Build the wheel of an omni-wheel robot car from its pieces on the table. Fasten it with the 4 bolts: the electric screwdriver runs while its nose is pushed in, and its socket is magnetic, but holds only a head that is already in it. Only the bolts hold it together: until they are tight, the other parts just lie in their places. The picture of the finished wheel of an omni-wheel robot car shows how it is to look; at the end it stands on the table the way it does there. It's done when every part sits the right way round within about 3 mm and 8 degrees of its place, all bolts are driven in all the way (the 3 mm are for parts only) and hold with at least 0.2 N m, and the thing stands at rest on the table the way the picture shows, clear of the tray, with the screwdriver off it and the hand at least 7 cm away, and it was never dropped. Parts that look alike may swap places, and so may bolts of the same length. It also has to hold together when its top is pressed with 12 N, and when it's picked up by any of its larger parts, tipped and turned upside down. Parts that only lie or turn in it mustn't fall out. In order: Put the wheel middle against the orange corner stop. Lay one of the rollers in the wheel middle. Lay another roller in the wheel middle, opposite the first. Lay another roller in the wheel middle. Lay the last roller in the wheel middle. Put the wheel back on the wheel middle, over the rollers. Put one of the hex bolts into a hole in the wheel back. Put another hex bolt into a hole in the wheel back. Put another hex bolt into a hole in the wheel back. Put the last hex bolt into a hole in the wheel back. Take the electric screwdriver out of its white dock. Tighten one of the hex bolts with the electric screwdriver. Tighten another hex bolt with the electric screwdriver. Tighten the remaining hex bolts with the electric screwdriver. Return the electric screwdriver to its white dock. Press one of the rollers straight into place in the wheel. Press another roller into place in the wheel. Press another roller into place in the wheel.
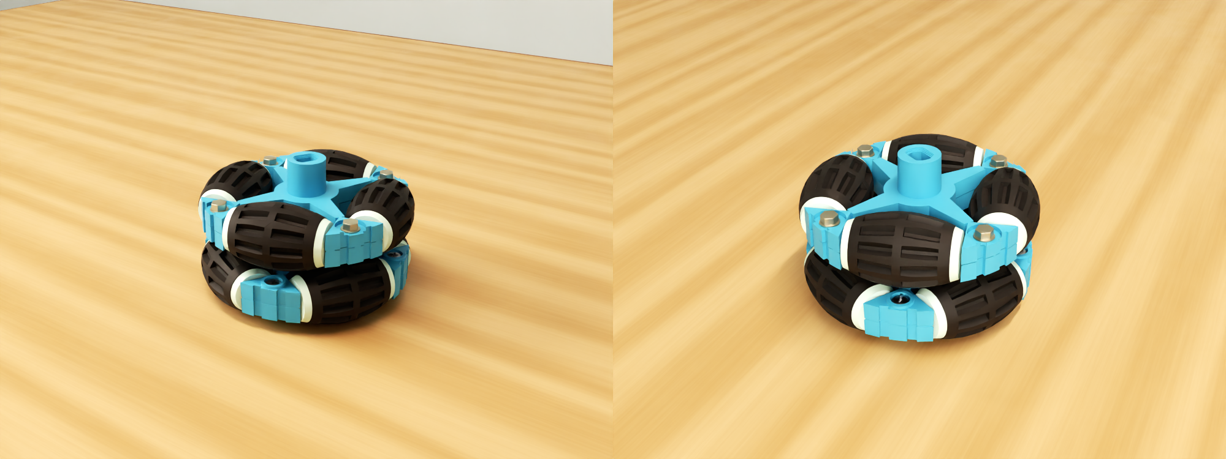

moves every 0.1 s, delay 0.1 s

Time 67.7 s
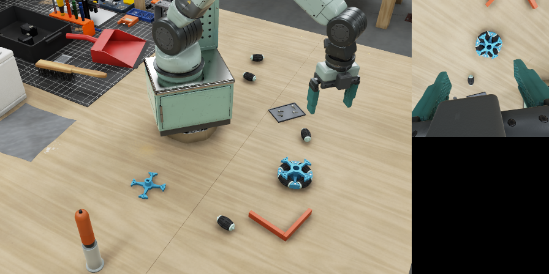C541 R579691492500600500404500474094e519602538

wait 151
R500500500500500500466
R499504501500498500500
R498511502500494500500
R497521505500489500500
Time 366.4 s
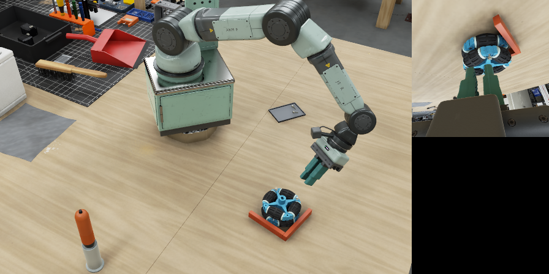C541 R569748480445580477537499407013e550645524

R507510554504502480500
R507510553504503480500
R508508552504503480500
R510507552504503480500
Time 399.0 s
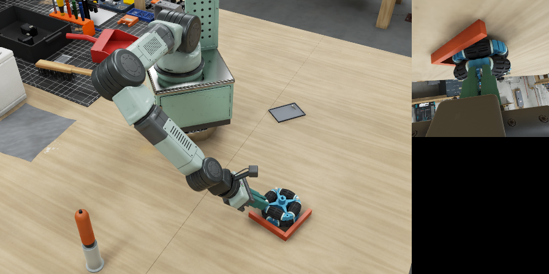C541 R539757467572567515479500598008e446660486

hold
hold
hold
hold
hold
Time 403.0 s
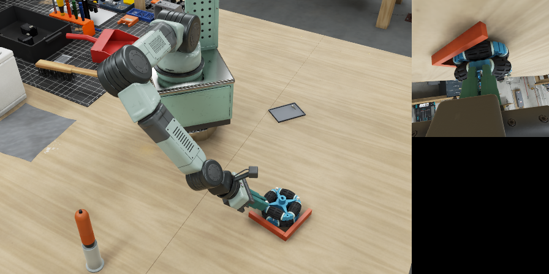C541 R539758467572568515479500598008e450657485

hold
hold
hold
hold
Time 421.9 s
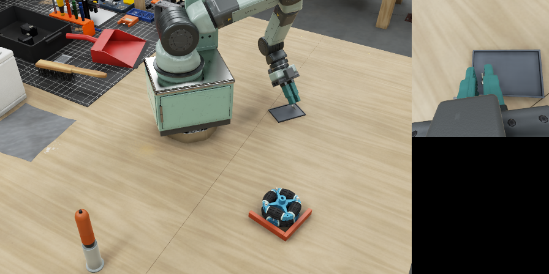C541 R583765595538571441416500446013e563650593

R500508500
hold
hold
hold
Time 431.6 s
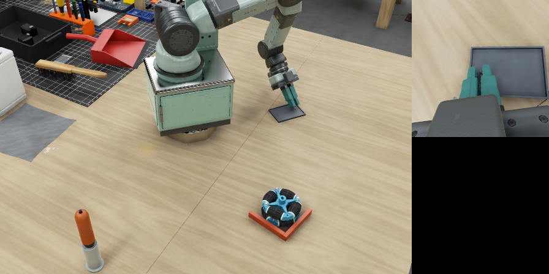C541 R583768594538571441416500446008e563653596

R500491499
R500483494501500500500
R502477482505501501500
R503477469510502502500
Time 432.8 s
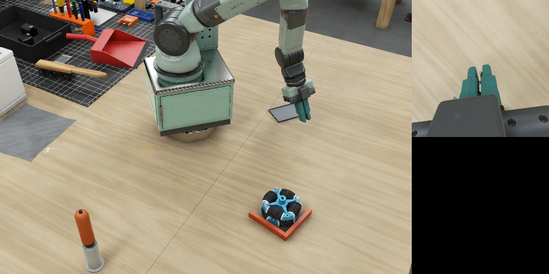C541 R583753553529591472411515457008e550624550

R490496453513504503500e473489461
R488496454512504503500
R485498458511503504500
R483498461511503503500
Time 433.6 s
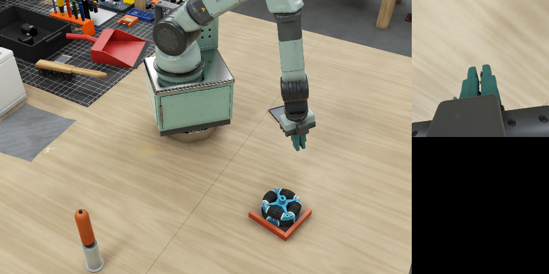C541 R572750518519598502406519472008e539617538

R480497453514504505500
R485498453513504506500
R488498452513504506500e505529471
R489497452514504506500
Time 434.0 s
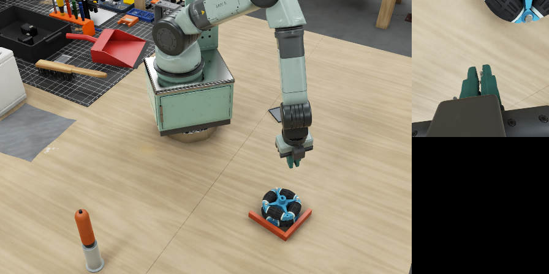C541 R563749496511597523403515482008e540624529

R490499452514504506500
R491502451513504506500
R492503453513504506500
R491502454513504506500
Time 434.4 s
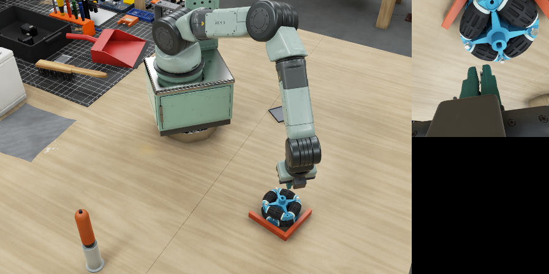C541 R559748478505592539401510489008e540640513

R491504458511503506500
R493510466509502505500
R496514474507502504500
R498516485505502502500
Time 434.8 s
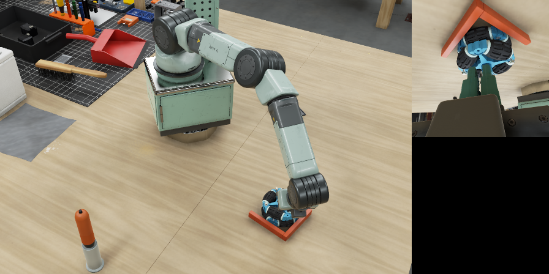C541 R555750460499584554400502495008e532664497

R500517496503501500500
R502512502
hold
hold
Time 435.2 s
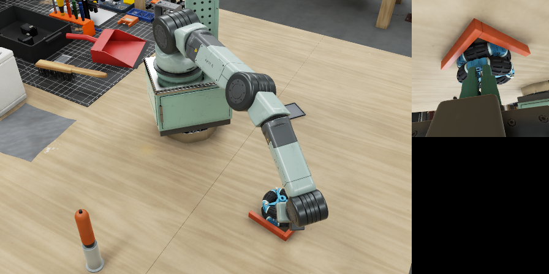C541 R554756456498581558400500496008e527678493

hold
R500500500
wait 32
R501500499
R503499498
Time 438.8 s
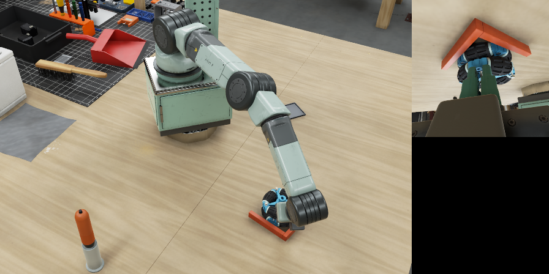C541 R555756457498582558400500496008e527678493

R503499498
hold
hold
hold
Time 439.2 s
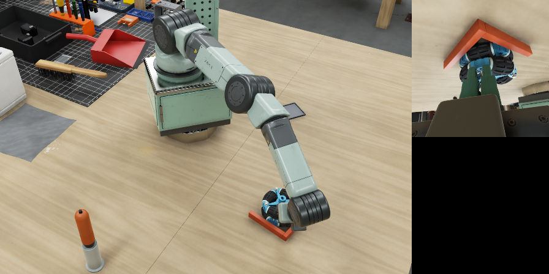C541 R556756456498582558400500496008e527680492

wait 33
R499502500
R499504500
hold
R500502500
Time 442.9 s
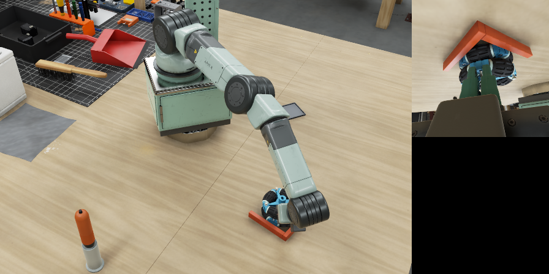C541 R555757456498582558400500496008e526680492

hold
R500502500
hold
R500501500
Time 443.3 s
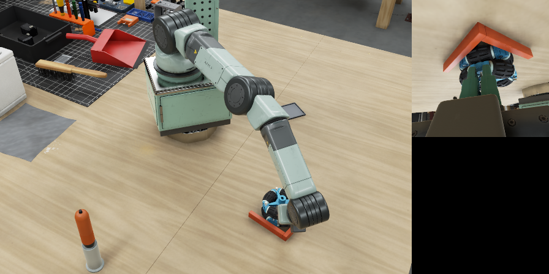C541 R555758456498582558400500496008e526681492

R500501500
R500502500
hold
R500501500
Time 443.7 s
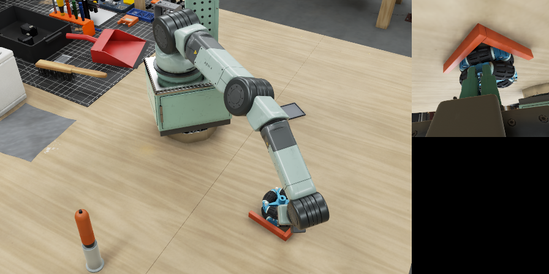C541 R555758456498582558400500496008e526682492

R500501500
R500502500
R500501500
hold
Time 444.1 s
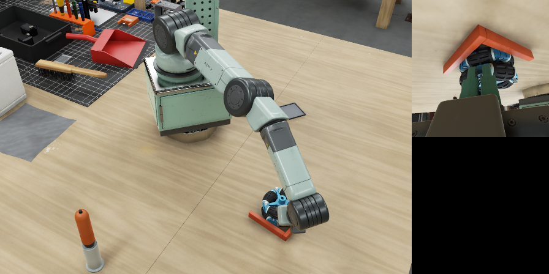C541 R555759456498582558400500496008e526682492

hold
hold
Re493499496
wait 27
R500500500500500500505
hold
hold
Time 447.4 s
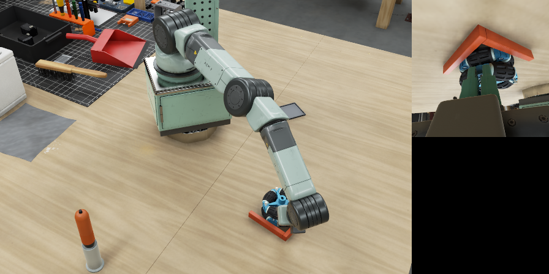C541 R555759456498582558400500496008e526682492

hold
hold
hold
hold
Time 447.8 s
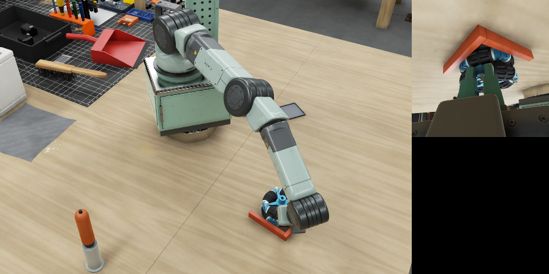C541 R555759456498582558400500496013e526682492

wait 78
R500494498
R499485495
R498475493
R496467493500500500540
R485465492498501501540
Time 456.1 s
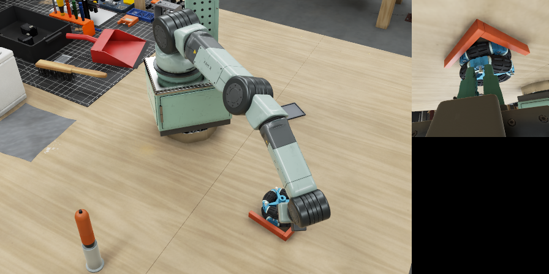C541 R555753454498582558400501496013e525680492

R470467491496502502540
R459469491494503502500
R455473491494503502500
R453472491494503502500
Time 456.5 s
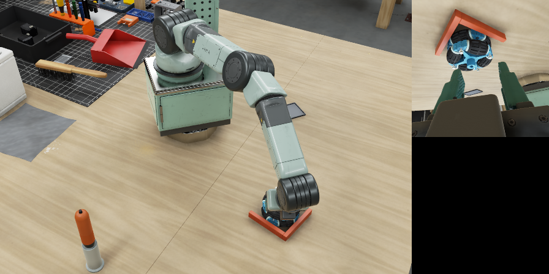C541 R544739451498584553400499499056e524660493

R453473490494503502500e489465506
R454473489494504502500
R452474489494504502500
R450476490493504502500
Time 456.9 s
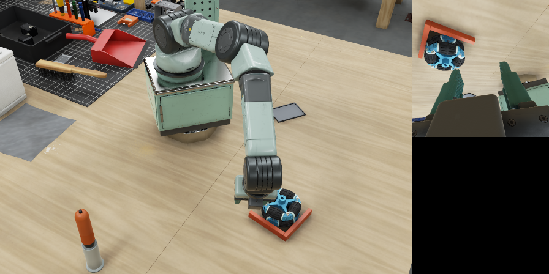C541 R524727446499589546400496505056e519644495

R450479492493503502500
R449481492493504502500
R450482493493504502500
R449483492493504502500e483484503
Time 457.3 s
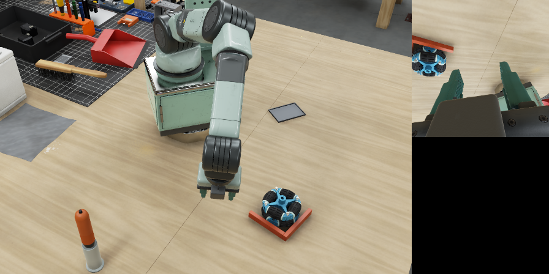C541 R505719443499593538401495510056e511633497

R451486492494504502500
R449488492493504501500
R449490492493504501500
R448492492493505501500
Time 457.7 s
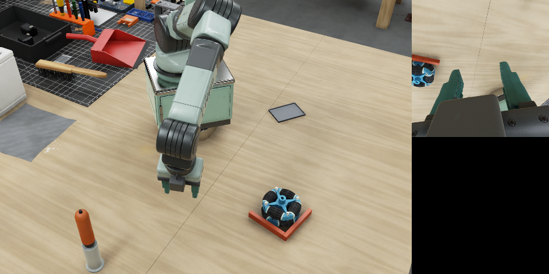C541 R481712440499596527402494517056e502627498

R447497491493505501500
R445498489492505501500
R447499488492504501500e475504493
R449501488493504501500
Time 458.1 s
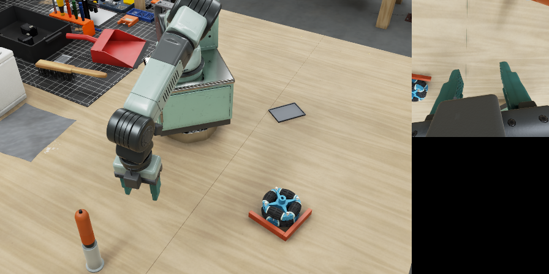C541 R458710436500599516403495525056e490625496

R447503487493505501500
R450504490493505500500
R453504492493504500500
R464503494495503500500
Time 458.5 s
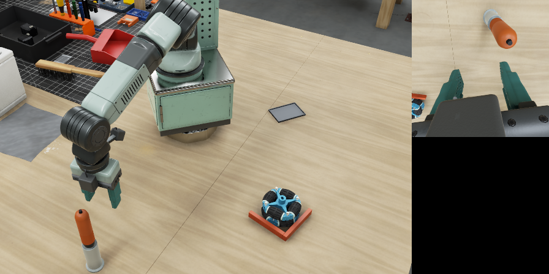C541 R436710431500600506405498532056e478628493

R475502495496502500500
R488501496
hold
hold
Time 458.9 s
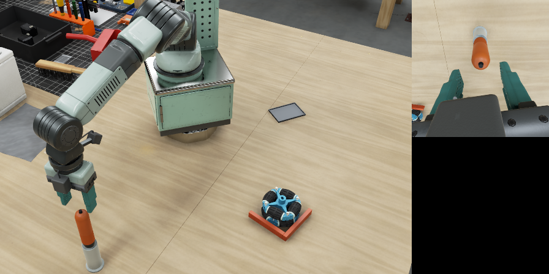C541 R424711429500600501406500535056e471630492

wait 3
R500500500
hold
R500502500
R500509500
R501519500
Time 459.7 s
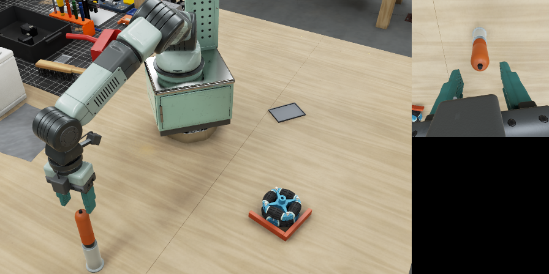C541 R424712429500600500406500535056e470630492

R501528500
R500534500
R500537500
R500535500
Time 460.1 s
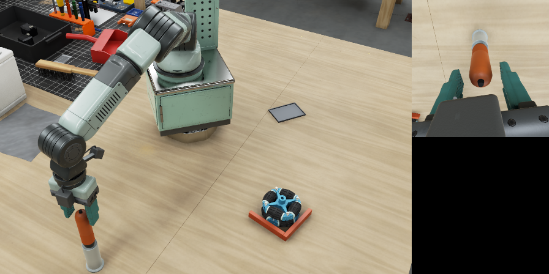C541 R424723429500600501406500535056e470635489

R500526500
R500517500
R500509500
R500502500500500500460
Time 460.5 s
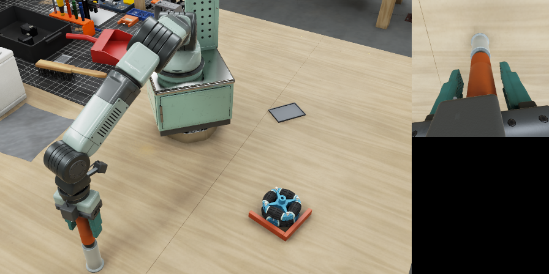C541 R425735429500600501406500535056e469640487

R500499500500500500460
R500499500500500500460
R500500500500500500460
R500500500500500500490
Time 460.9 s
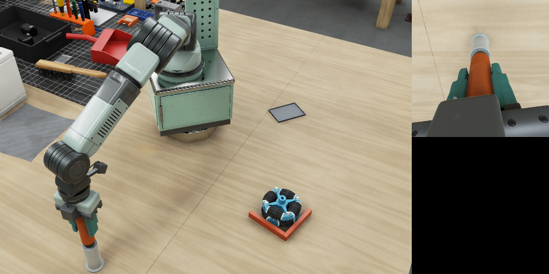C541 R424735429500600501406500535033e469640487

R500500500500500500490
R500500500500500500490
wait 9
Re483491506
hold
hold
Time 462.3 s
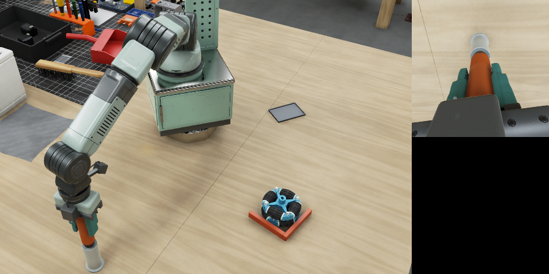C541 R424735429500600501406499535033e466639488

hold
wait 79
R500498500
R500491500
R500480500
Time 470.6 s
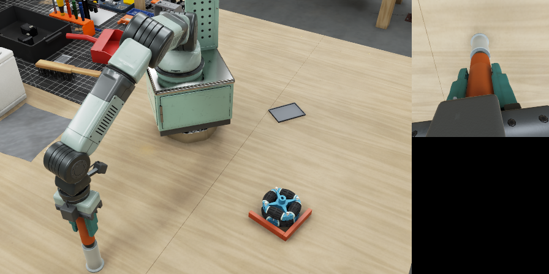C541 R424735429500600501406500535033e465638488

R500466500
R500457501
R500450499
R503450500500498500500
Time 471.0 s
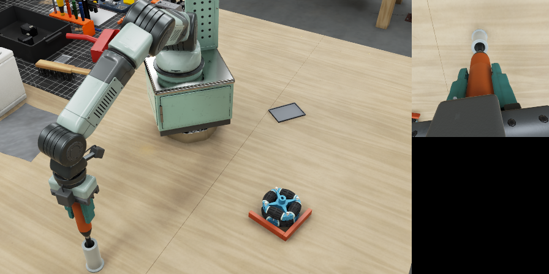C541 R424720429500600501406500535033e466632492

R515460506500492500500
R529474512500485500500
R541488517500479500500
R547496520500476500500
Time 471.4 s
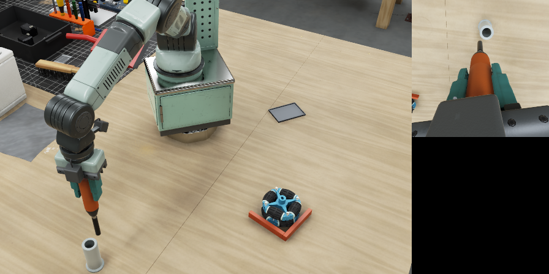C541 R431706431500600500403500524033e470621498

R549500521500475500500
R548501522500475500500e522479521
R548500522501475500500
R552500523501475499500
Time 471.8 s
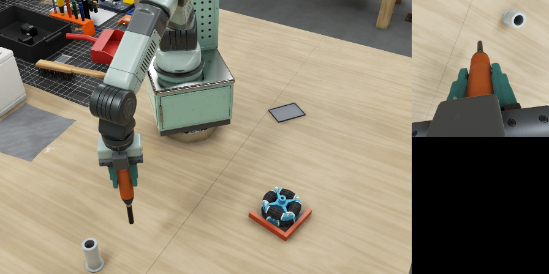C541 R454706441499600500402499483033e479610508

R551501522500476499500
R552502522500475500500
R551502520500475500500
R552501520501475500500
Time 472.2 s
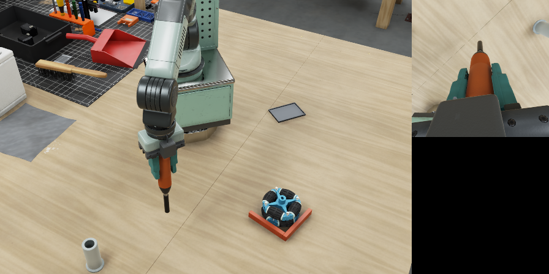C541 R476707451499600500415499448033e487603517

R549499521501475500500
R550498523500475499500
R548499521500476499500
R548501520500475500500
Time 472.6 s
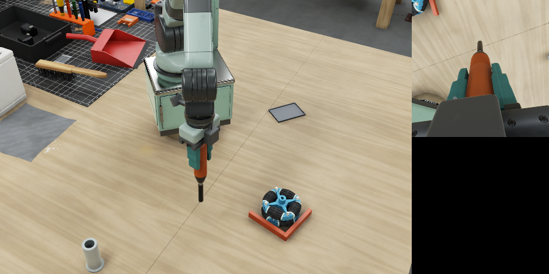C541 R497707460500600500440500420033e492599524

R548502519500475500500
R549502518500475500500
R551502520500475500500
R550501521500475500500e517501507
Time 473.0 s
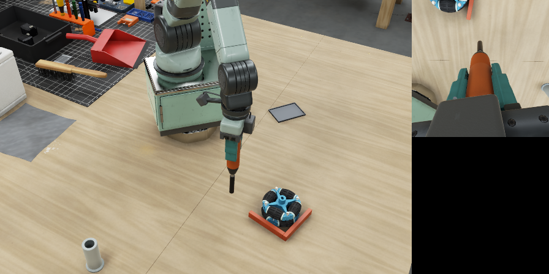C541 R516708467500600500469500405033e497598528

R551500522500475499500
R548500520500476499500
R545500518500478500500
R539500515500480500500
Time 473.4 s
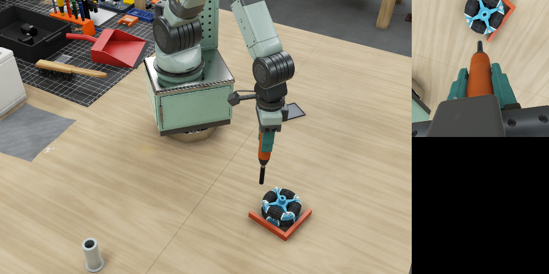C541 R539708477500600500509500400033e504599530

R530500511500485500500
R521500508500490500500
R511499504500495500500
hold
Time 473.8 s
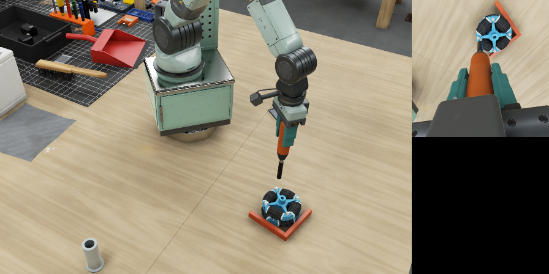C541 R550709481500600500528500404033e509601530

hold
hold
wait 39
R500502501
R500508502500499502500
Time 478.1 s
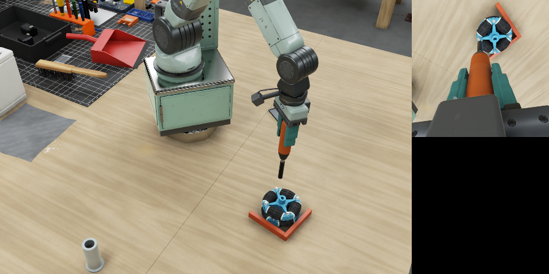C541 R551709481500600500529500404033e509601530

R499514503500499503500
R499518503499500503500
R499518502
R500515501500500501500
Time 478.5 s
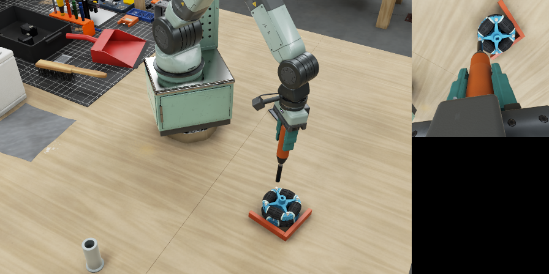C541 R551713482497600500530501405033e512603529

R500510501
hold
hold
R500499500
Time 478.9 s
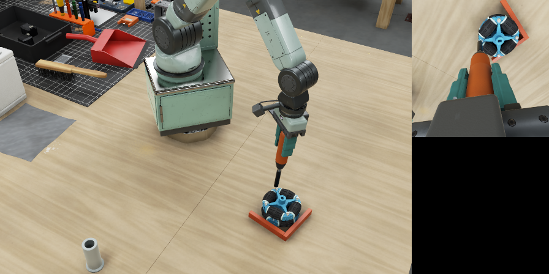C541 R551719483495600499530501405033e514605527

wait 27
R501499499
R502500498
R501502499
R500503499
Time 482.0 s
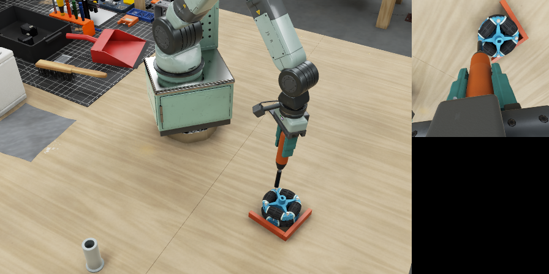C541 R551720482495600499530501405033e514605527

R500504500
R500504500
R499505500
R499505500
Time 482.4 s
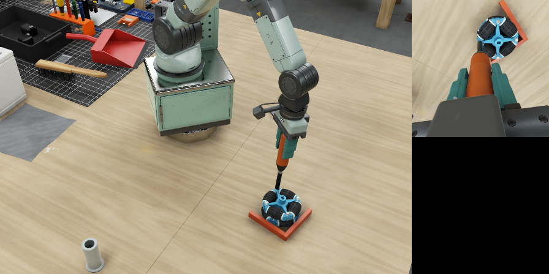C541 R551721482496600499530500405033e515606526

R499504500500501501500
hold
hold
R499503500
